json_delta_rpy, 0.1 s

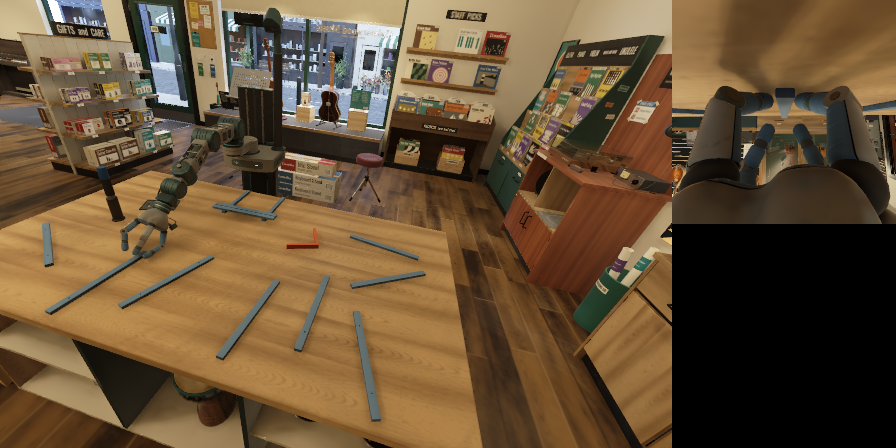R 949 -63 33, 77 -18 -62, 59 59 56, 46, tips 0 -32 158, 32 0 158, 0 32 158, -33 0 158. Base. Camera 1686 661 695, -86 -4 -51, -10 99 10

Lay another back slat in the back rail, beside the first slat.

{"arm": {"grip": 0.22, "thumb": {"thumb_x": 0.0, "thumb_y": 8.6, "thumb_z": -0.1}, "index": {"index_x": -6.6, "index_y": 0.0, "index_z": -0.4}, "middle": {"middle_x": 0.0, "middle_y": -7.6, "middle_z": -0.4}, "ring": {"ring_x": 8.7, "ring_y": 0.0, "ring_z": 0.3}}}
